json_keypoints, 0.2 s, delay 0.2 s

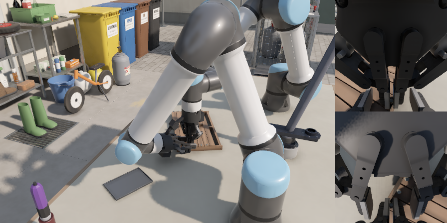R 357 130 813, 1 -1 -100, 82 -57 1, 4. L 365 141 807, -54 -77 -34, -82 57 0, 54. Camera 72 1046 1454, 34 -82 -47, -93 -38 -2
{"right": {"points": [356.0, 130.9, 932.7, 346.7, 137.3, 812.6, 366.6, 123.3, 812.8]}, "left": {"points": [430.2, 233.7, 847.9, 335.1, 162.8, 806.6, 395.8, 120.2, 806.7]}}

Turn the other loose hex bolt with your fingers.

{"right": {"points": [355.9, 129.9, 911.2, 348.3, 135.0, 791.2, 364.9, 123.8, 791.3]}, "left": {"points": [430.2, 233.7, 847.6, 335.1, 162.8, 806.4, 395.8, 120.1, 806.4]}}
